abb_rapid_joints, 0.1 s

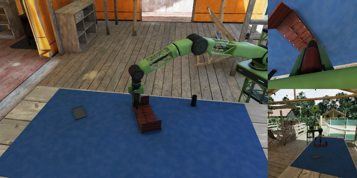R joints 5 70 43 2 67 118, 1165 -94 169, 2 2 -100, 83 -56 0, 34. Torso joints 727. Base. Camera 1643 1026 1097, -32 -77 -56, -92 40 -3
MoveAbsJ [5.2,69.7,42.9,1.5,66.5,118.2], vmax, fine, tool0;
g_MoveTo 34.0;
Set_torso [727.4];
Set_base [0.0,0.0,0.0];

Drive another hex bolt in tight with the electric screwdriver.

MoveAbsJ [5.2,69.9,43.0,1.6,66.3,118.1], vmax, fine, tool0;
g_MoveTo 1.3;
Set_base [0.1,-0.2,0.0];
